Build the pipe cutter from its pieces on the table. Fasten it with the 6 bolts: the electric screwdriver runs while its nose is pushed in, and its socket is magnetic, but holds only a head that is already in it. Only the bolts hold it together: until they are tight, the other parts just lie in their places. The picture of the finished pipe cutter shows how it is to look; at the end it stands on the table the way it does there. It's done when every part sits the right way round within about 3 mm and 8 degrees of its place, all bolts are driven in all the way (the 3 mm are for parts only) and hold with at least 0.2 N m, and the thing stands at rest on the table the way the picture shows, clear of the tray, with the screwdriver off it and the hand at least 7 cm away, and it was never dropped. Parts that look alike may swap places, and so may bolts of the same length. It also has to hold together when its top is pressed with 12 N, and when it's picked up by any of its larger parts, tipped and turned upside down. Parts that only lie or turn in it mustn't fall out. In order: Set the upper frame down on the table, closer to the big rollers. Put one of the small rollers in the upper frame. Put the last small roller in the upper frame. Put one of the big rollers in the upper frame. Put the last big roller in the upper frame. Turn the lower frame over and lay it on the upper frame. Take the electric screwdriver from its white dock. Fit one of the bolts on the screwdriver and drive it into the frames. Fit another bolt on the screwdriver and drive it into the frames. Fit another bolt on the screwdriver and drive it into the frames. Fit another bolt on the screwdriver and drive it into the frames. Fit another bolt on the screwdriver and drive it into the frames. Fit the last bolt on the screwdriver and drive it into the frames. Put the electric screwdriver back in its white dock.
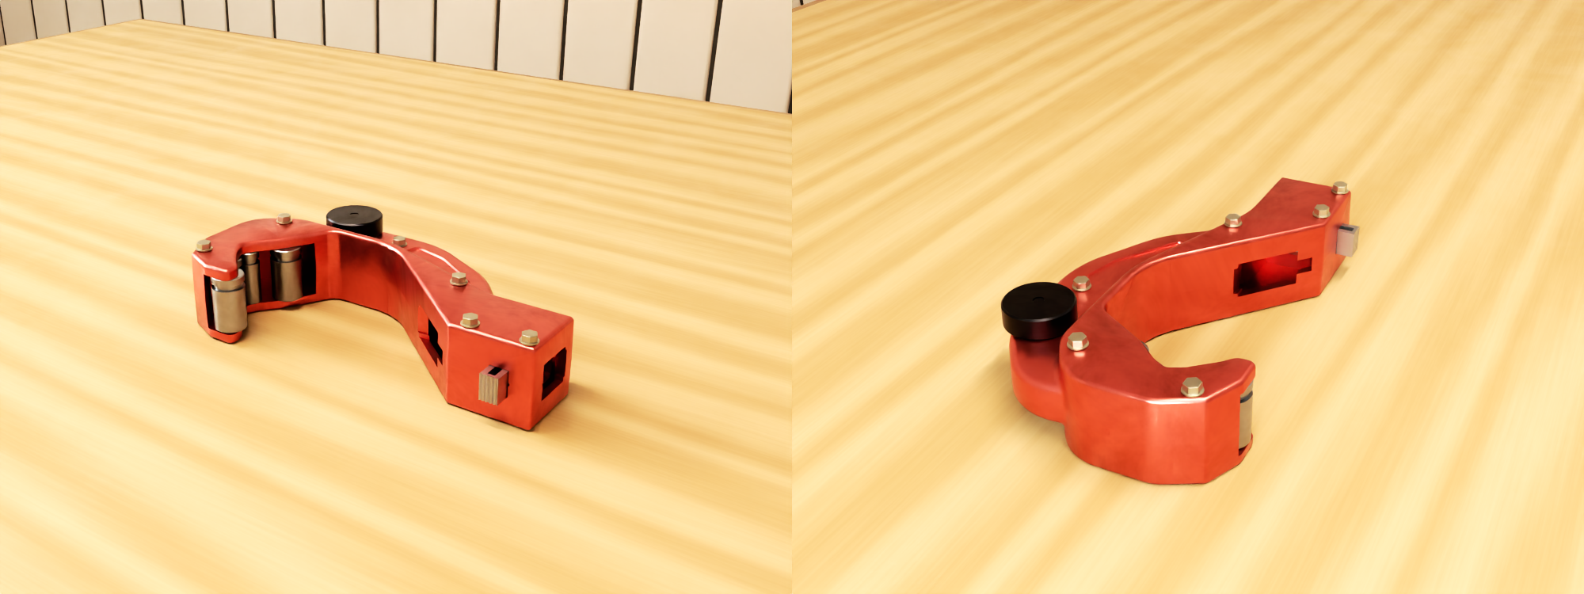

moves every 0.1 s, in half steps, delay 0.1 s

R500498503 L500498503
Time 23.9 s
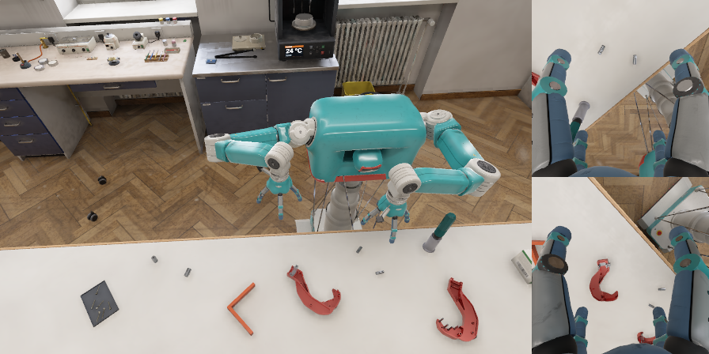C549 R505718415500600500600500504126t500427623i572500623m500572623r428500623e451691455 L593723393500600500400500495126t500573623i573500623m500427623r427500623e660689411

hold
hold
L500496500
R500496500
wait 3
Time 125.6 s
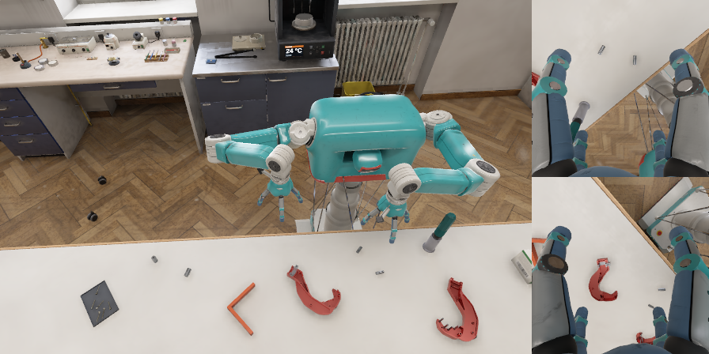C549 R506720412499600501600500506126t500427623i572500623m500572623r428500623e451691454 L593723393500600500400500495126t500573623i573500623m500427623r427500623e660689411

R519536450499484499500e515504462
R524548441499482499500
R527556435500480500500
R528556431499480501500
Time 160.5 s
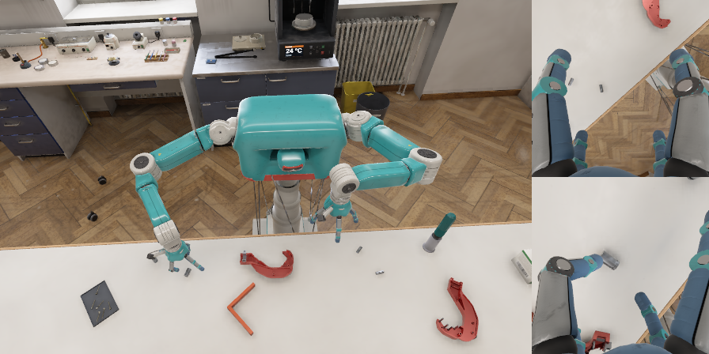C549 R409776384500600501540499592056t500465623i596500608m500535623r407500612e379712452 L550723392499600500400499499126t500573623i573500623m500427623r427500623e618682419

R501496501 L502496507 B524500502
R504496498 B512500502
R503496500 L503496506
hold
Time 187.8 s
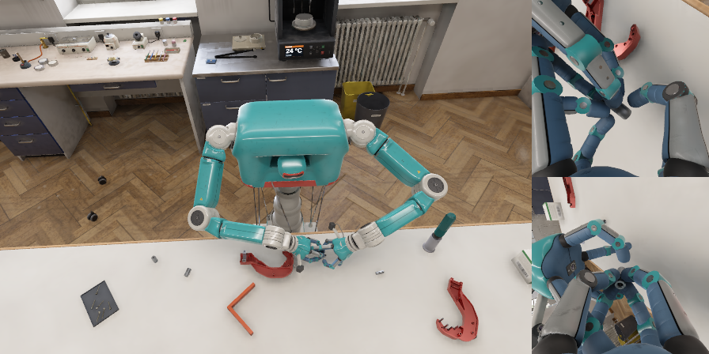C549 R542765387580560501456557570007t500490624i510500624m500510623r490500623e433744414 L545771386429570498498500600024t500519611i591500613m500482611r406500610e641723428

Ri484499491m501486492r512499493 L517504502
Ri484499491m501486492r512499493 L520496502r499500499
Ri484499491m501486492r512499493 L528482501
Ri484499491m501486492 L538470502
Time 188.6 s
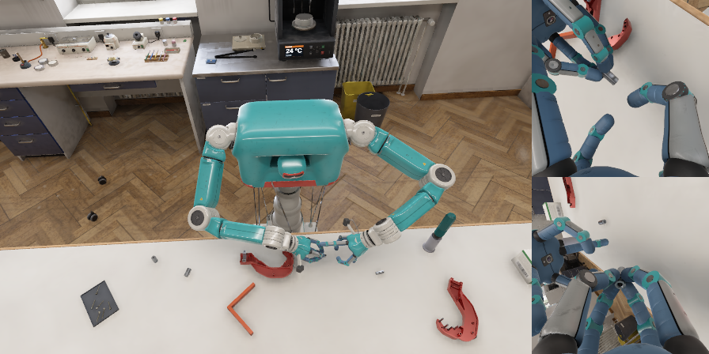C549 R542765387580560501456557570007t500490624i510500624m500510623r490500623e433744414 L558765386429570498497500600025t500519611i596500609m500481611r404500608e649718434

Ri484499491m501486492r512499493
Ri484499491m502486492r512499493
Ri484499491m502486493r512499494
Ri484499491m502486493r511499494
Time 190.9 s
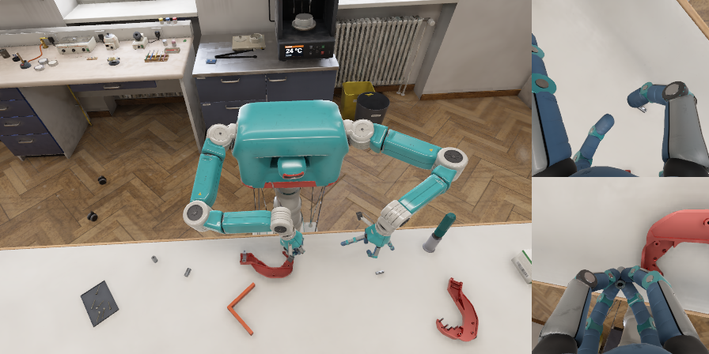C549 R520769393525597500432518571007t500490624i510500624m500510624r490500623e435724403 L586758389481598499498500600025t500519611i596500609m500481611r404500608e652698434

R475524513499502531500t501511494i484499491m502486492r511499494 L530494506502500477500
R482524508499500516500t501511494i484499491m502486492r511499494 L514494505501500487500
R492522506i484499491m502486492r511499494
Ri484499491m502486492r511499494
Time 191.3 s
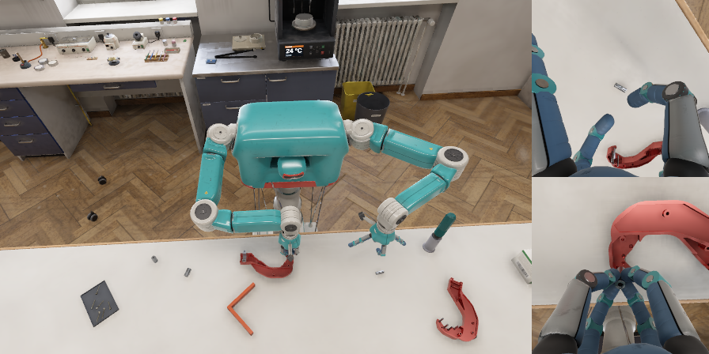C549 R514774395500600499430501572007t500490624i510500624m500510624r490500623e441721402 L593757389499600500497500600025t500519611i596500609m500481611r404500608e651696433

R501502501500500500500i484499491m502486492r511499494
Ri484499491m502486492r511499494
Ri484499491m502486492r511499494
Ri484499491m502486492r511499494
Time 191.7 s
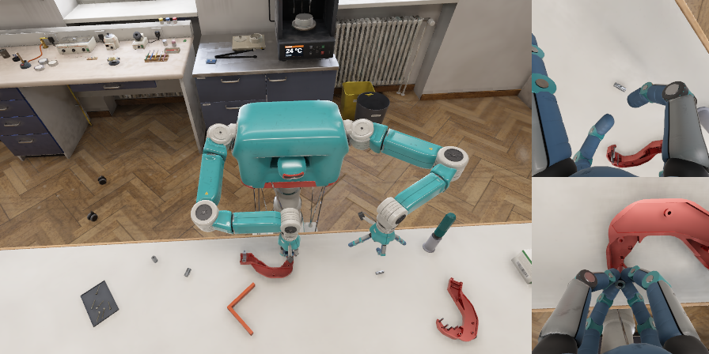C549 R514776395500600499430500572007t500490624i510500624m500510624r490500623e441723402 L593757390500600500498500600025t500519611i596500609m500481611r404500608e650696433

Ri484499491m502486492r511499494
Ri484499491m502486492r511499494
R499496501i484499491m502486492r511499494
Ri484499491m502486492r511499494
Ri484499491m502486492r511498494
Ri484498491m502486492r511498494
Ri484498491m502486492r511498494
Ri484498491m502486492r511498494
Ri484498491m502486492r511498494
Ri484498491m502486492r510498494
Ri484498491m502486492r510498494
Ri484498491m502486492r511498494
Rt501512493i484498491m502486492r511498494
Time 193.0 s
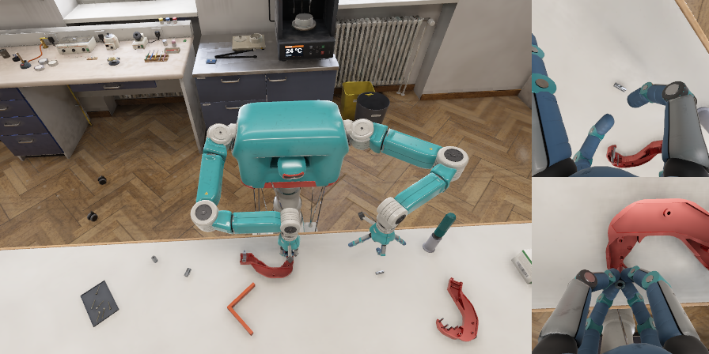C549 R513776395500600499430500572007t500490624i510500624m500510624r490500622e441723402 L593757390500600500498500600025t500519611i596500609m500481611r404500608e650696433

Rt501512493i484498491m502486492r511498494
Ri484498491m502486492r511498494
Rt501511494i485498492m502486492r511498495
Rt501511494i485498492m502486492r511498495
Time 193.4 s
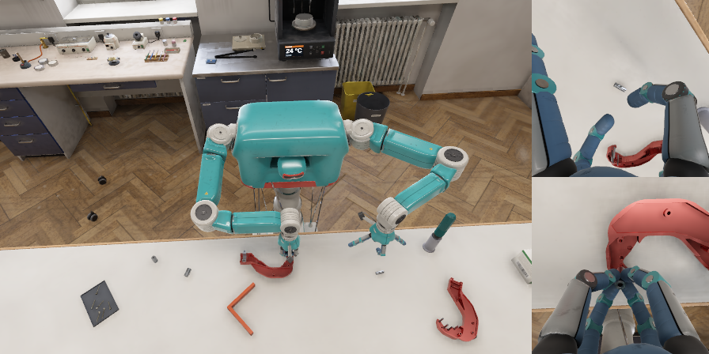C549 R513776395500600499430500572007t500490623i510500624m500510624r490500622e441723402 L593757390500600500498500600025t500519611i596500609m500481611r404500608e650696433

Rt501511494i484498492m502486492r511498495
Rt501511494i484498491m502486492r511498494
Rt501511494i484498491m502486492r511498494
Rt501511494i485498491m502486492r511498494
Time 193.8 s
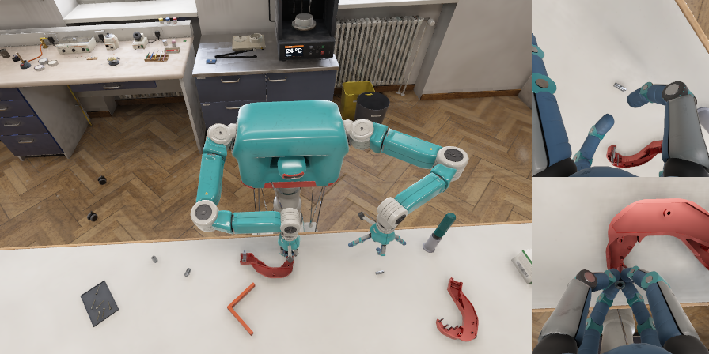C549 R513776395500600499430500572007t500490623i510500624m500510624r490500623e441723402 L593757390500600500498500600025t500519611i596500609m500481611r404500608e650696433

Rt501511494i485498491m502486492r511498494
Rt501511494i485498491m502486492r511498494
Rt501511494i485498492m502486492r511498494
Rt501511494i485498492m502486492r511498494
Rt501511494i485498492m502486492r511498494
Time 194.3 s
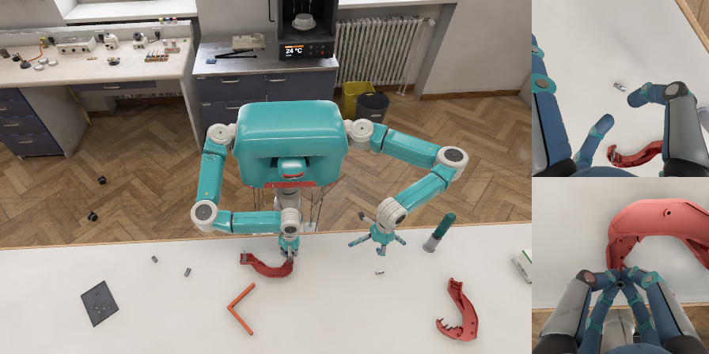C549 R513776395500600499430500572007t500490623i510500624m500510624r490500623e441723402 L593757390500600500498500600025t500519611i596500609m500481611r404500608e650696433

Rt501511494i485498491m502486492r511498494
Rt501511494i485498491m502486492r511498494
Rt501511494i485498491m502486492r511498494
Rt501511494i485498492m502486492r511498494
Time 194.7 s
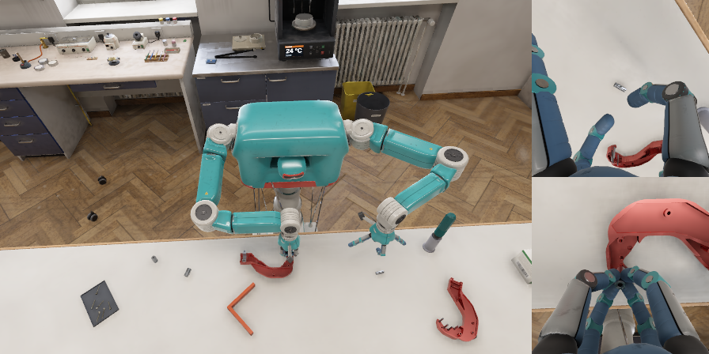C549 R513776395500600499430500572007t500490623i510500624m500510624r490500623e441723402 L593757390500600500498500600025t500519611i596500609m500481611r404500608e650696433

Rt501511494i485498492m502486492r511498494
Rt501511494i485498492m502486492r511498494
Rt501511494i485498491m502486492r511498494
Rt501511494i484498491m502486492r511498494
Rt501511494i484498491m502486492r511498494
Rt501511494i485498492m502486492r511498494
Rt501511494i485498492m502486492r511498494
Rt501511494i485498492m502486492r511498494
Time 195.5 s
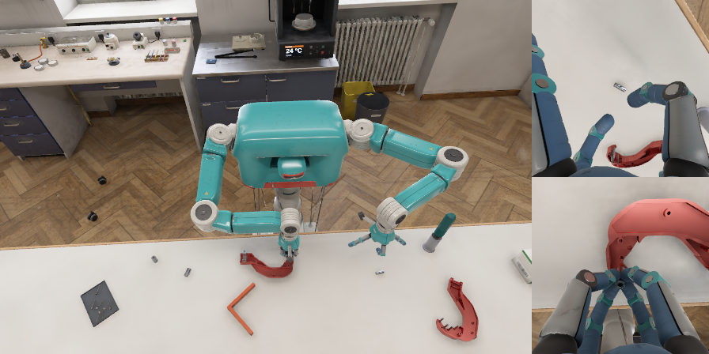C549 R513776395500600499430500572007t500490623i510500624m500510624r490500623e441723402 L593757390500600500498500600025t500519611i596500609m500481611r404500608e650696433

Rt501511494i484498491m502486492r511498494
Rt501511494i484498491m502486492r511498494
Rt501511494i484498491m502486492r511498494
Rt501511494i485498491m502486492r511498494
Rt501511494i485498491m502486492r511498494
Rt501511494i485498491m502486492r511498494
Rt501511494i485498492m502486492r511498494
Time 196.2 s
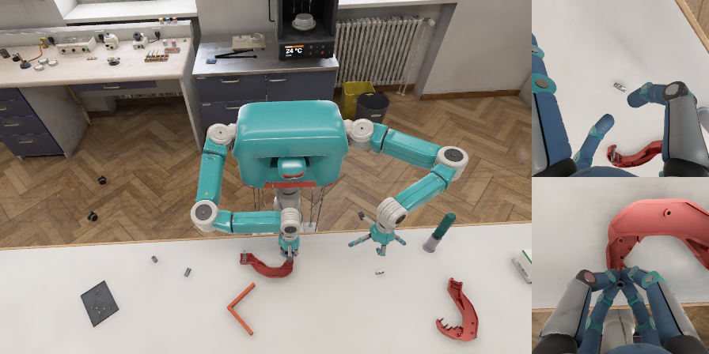C549 R513776395500600499430500572007t500490623i510500624m500510624r490500623e441723402 L593757390500600500498500600025t500519611i596500609m500481611r404500608e650696433

Rt501511494i485498492m502486492r511498494
R499498501t501511494i485498492m502486492r511498494
R497508500503500494500t501511494i485498492m502486492r511498494
R494516500504500490500t501511494i484498491m502486492r511498494
R496522502t501511494i484498491m502486492r511498494
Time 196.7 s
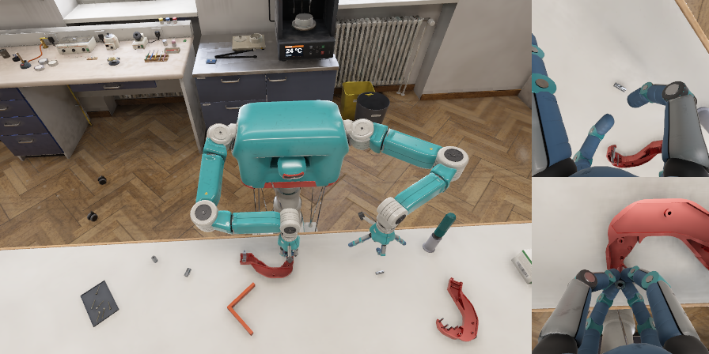C549 R513777395501600500430501572007t500490623i510500624m500510624r490500623e440723402 L593757390500600500498500600025t500519611i596500609m500481611r404500608e650696433

R499522501t501511494i484498491m502485492r511498494
R500522503t501511494i485498492m502485492r511498494
R499520501t501511494i485498492m502486492r511498494
R499514501t501511494i485498492m502485492r511498494
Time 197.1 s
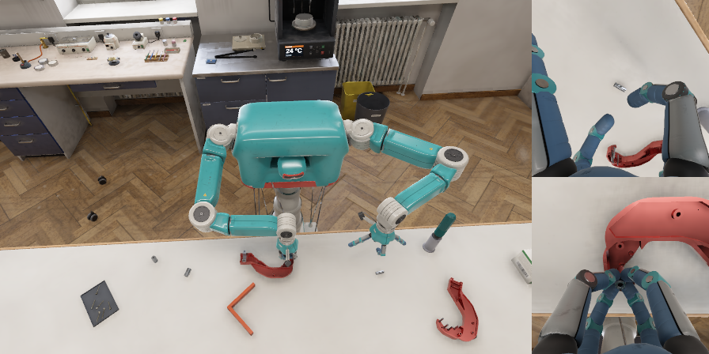C549 R513783395504600501430502572007t500490623i510500624m500510624r490500623e438727404 L593757390500600500498500600025t500519611i596500609m500481611r404500608e650696433

R500506503t501511494i484498491m502485492r511498494
R501500501t501511494i484498491m502485492r511498494
Rt501511494i484498491m502485492r511498494
Rt501511494i485498492m502485492r511498494
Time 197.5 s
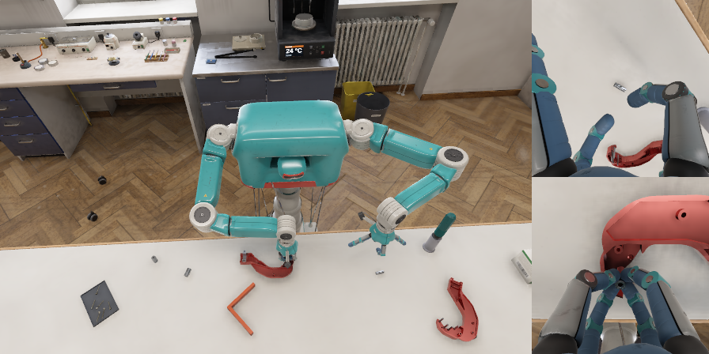C549 R513785395504600501430502572007t500490623i510500624m500510624r490500623e438728404 L593757390500600500498500600025t500519611i596500609m500481611r404500608e650696433

Rt501511494i485498492m502485492r511498494
Rt501511494i485498491m502485491r511498494
Rt501511494i484498491m502485492r511498494
Rt501511494i484498491m502485492r511498494
Rt501511494i485498492m502485492r511498494
Rt501511494i485498492m502485492r511498494
R500498503t501511494i485498492m502485492r511498494
Rt501511494i484498491m502485491r511498494
R500500500t501511494i484498491m502485491r511498494
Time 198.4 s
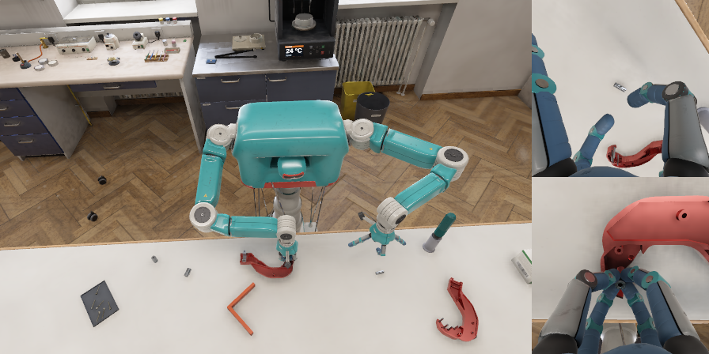C549 R513785395504600501430502572007t500490623i510500624m500510624r490500623e439728404 L593757390500600500498500600025t500519611i596500609m500481611r404500608e650696433

R500500500t501511494i485498491m502485491r511498494
Rt501511494i485498492m502485492r511498494
Rt501511494i485498492m502485492r511498494
Rt501511494i485498492m502486492r511498494
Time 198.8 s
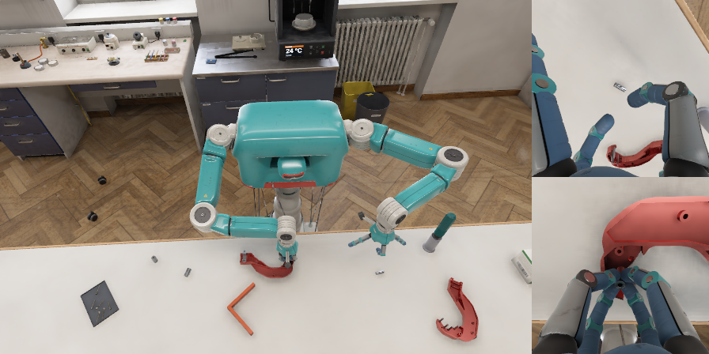C549 R513786395504600501430502572007t500490623i510500624m500510624r490500623e439728404 L593757390500600500498500600025t500519611i596500609m500481611r404500608e650696433

Rt501511494i485498492m502485492r511498494
Rt501511494i485498492m502485492r511498494
Rt501511494i485498492m502485492r511498494
Rt500506497i491499496m501492496r506499497
Rt500501500i499500500m500499500r501500500
Rt500499500i501500500m500501500r499500500
Rt500497500i502500500m500503500r497500500
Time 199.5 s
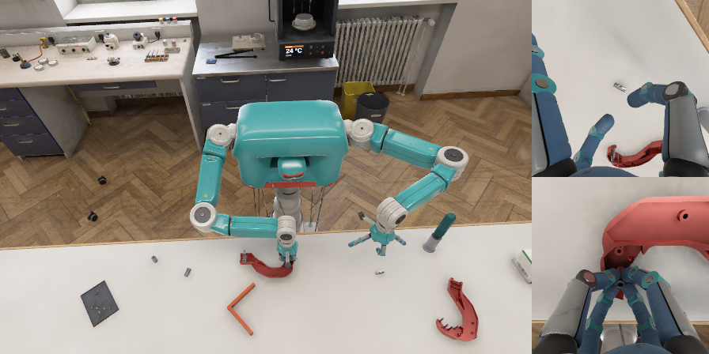C549 R513786395504600501430502572009t500489624i511500625m500511624r489500623e439728404 L593757390500600500498500600025t500519611i596500609m500481611r404500608e650696433

Rt500496499i503500499m500504499r496500499
Rt500496499i504500499
Ri504500500m500503500r497500500
Rt500499500i503500500r499500501
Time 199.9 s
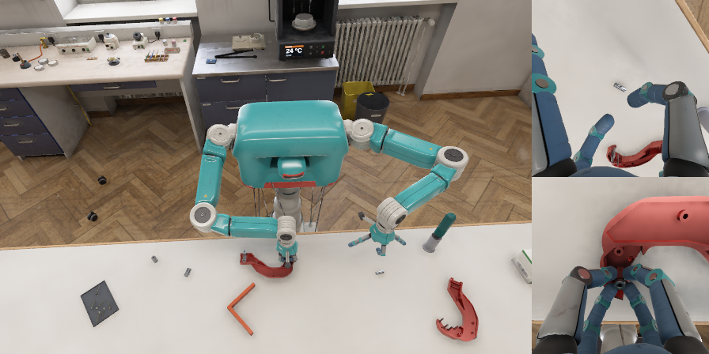C549 R513786395504600501430502572016t500485623i514500624m500515623r486500622e439728404 L593757390500600500498500600025t500519611i596500609m500481611r404500608e650696433

hold
Ri500500499
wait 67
R499492501 L503500500t500502500m500498500
R500478500 L507508498500496500500
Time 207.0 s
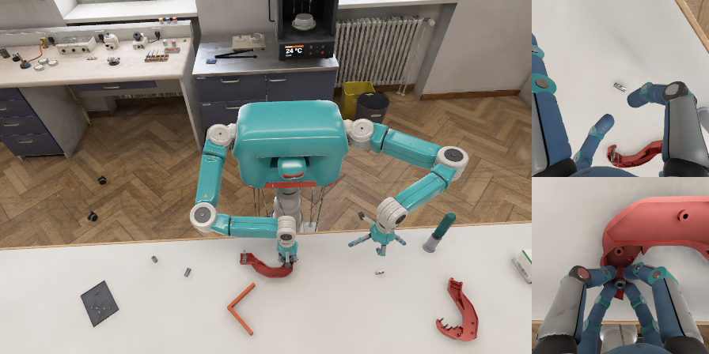C549 R513786395504600501430502572018t500485623i515500623m500516624r485500623e439728404 L593757390500600500498500600025t500519611i596500609m500481611r404500608e650696433

R503464500 L513520495500494500500t500506500m500494500
R501454501 L518534489500490500500
R492450500 L523546486500486500500t500505500m500494500
R474448498 L529558483500484500500t500507500m500493500
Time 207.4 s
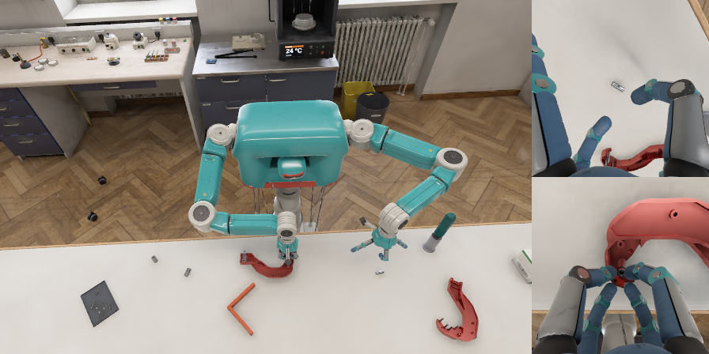C549 R513778395504600501430502572018t500485623i515500623m500516624r485500623e438725403 L596764388499600500492500600035t500525611i596500609m500476611r404500608e651698433

R455452497 L530560479500484500500t500505500
R430462493 L527554479500486500500t500507503m500492504
R413470491500500503500 L522542482499488499500t500505504m500492506
R406476493 L516528488499490499500t500506505
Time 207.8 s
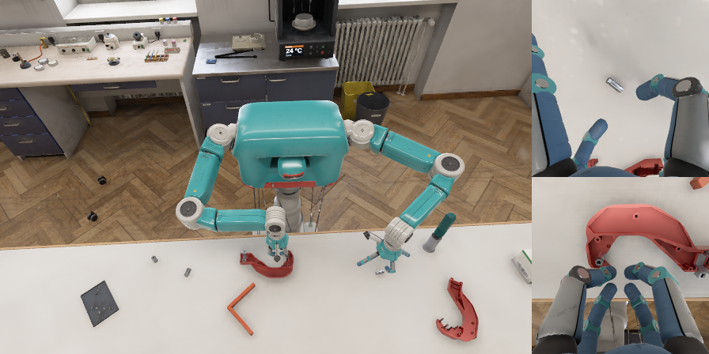C549 R501770393504600501430502572018t500485623i515500623m500516624r485500623e429720403 L602777383499600501480499598050t500532613i596500609m500468613r404500608e651704434

R405478495499500501500 L511514494
R403478493499500501500 L506504500500498500500
R403474490500500503500 Lt500501501
R402474489
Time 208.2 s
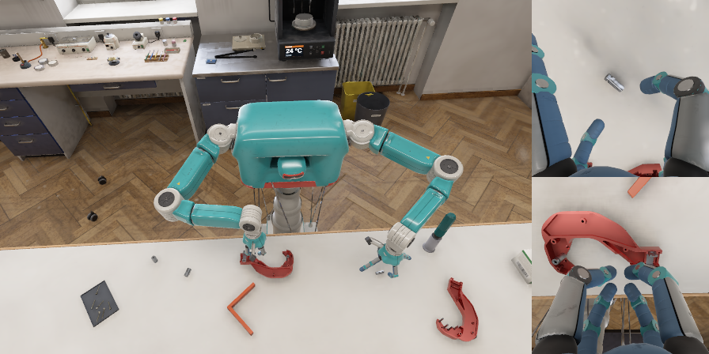C549 R480765392503600500430502572018t500485623i515500623m500516624r485500623e410715409 L604780382500600501477499597059t500536617i596500609m500463617r404500608e650707433

R402474489500500503500
R402474492 L499496501
R406474493499500501500
R416478494499500501500
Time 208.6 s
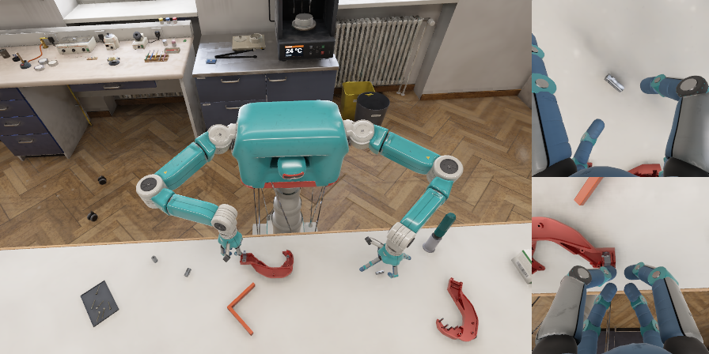C549 R459760389501600500430501572018t500485623i515500623m500516624r485500623e394709420 L604780382500600500477499597060t500537617i596500609m500463617r404500608e650707433

R429482495500500503500 L500496500
R447486495
R467490497
R486494501
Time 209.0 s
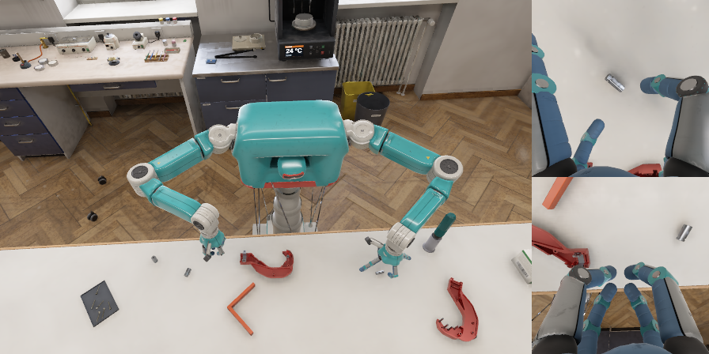C549 R445758388500600500430500572018t500485623i515500623m500516624r485500623e385704429 L604780381500600500477499597060t500537617i596500609m500463617r404500608e650707433

hold
hold
hold
hold
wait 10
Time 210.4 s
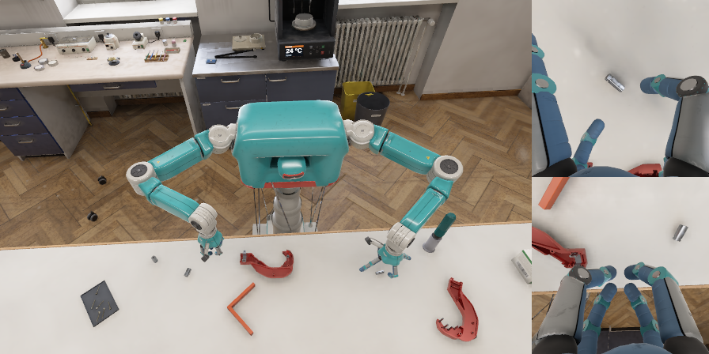C549 R444757388500600500430500572018t500485623i515500623m500516624r485500623e384703430 L604780381500600500477500597060t500537617i596500609m500463617r404500608e650707433

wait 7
Lt500499499m500503498
L500506500t500495495m500505495
L500518500t500492494m500507495
L501530499499498501500t500489495m500512496
L503538497m500511498
L503534500m500507499
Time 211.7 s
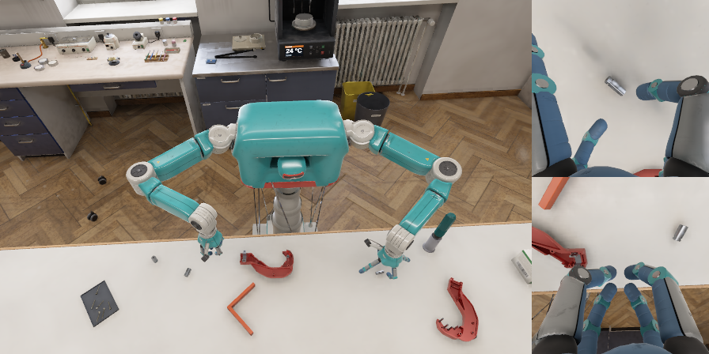C549 R444757388500600500430500572018t500485623i515500623m500516624r485500623e384703430 L604784381499600500476500597045t500529612i596500609m500471612r404500608e650709433

L501526499t500497500m500506500
L500522500t500497500m500504500
L501522501t500495500
L501516501t500494498i499500500m500504497r501500501
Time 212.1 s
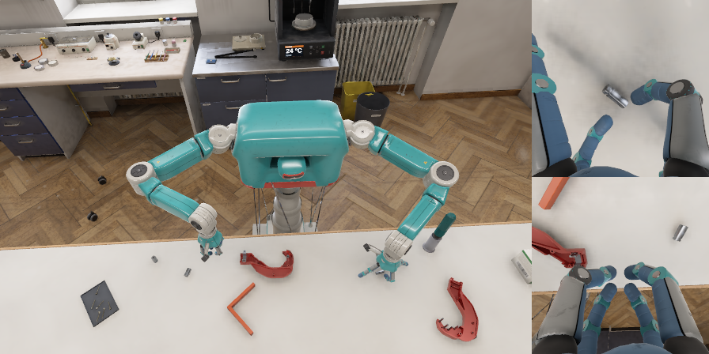C549 R444757388500600500430500572018t500485623i515500623m500516624r485500623e384703430 L605792380499600500476500597030t500523611i596500609m500479611r404500608e649713432

L499510501t500490495i497500502m500512492r505500504
L499508501t500487492i495500504m500517487
L499506501t500502502i502500499m500497502r499500499
L501502501r498500498
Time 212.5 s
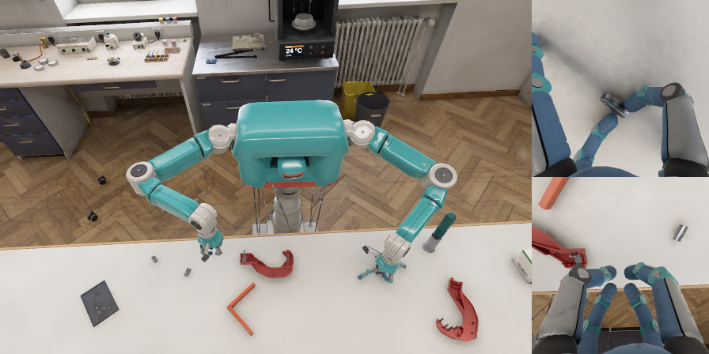C549 R444757388500600500430500572018t500485623i515500623m500516624r485500623e384703430 L605795380499600500476500597010t500513607i594500610m500489605r407500611e648715432

Lt500508505m500488508r496500497
Lt500504502m500494503r498500499
L500500503t500504502m500497502
Lt500503502m500498502
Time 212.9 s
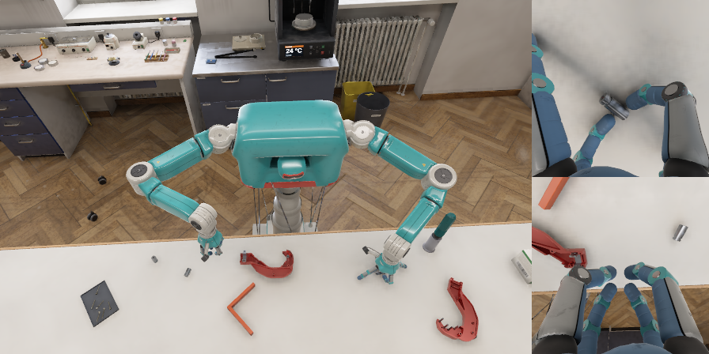C549 R444757388500600500430500572018t500485623i515500623m500516624r485500623e384703430 L605796380499600500476500597022t500518610i596500608m500482610r403500608e648715432

hold
Lt500503503
Lm500497503
Lt500501503m500499503
R500496500 Lt500497501m500504501
L499502504t500496501
Lt500496500m500505500
Lt500496500m500505500
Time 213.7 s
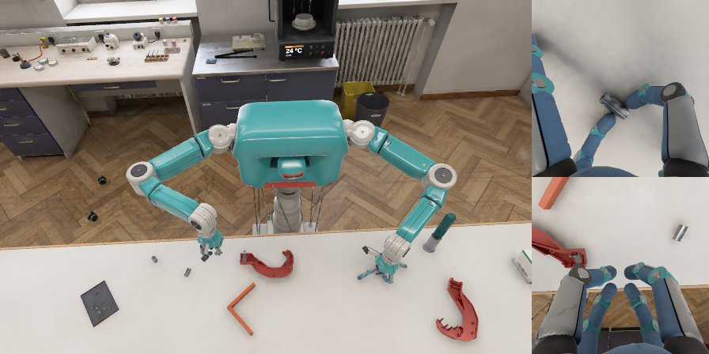C549 R444757388500600500430500572018t500485623i515500623m500516624r485500623e384703430 L604795380499600500476500597019t500516611i596500608m500484611r403500608e648715432

Lt500497501
L500502503t500497501m500504501
Lt500497501m500504501
Lt500498499i499500501m500504498r501500501
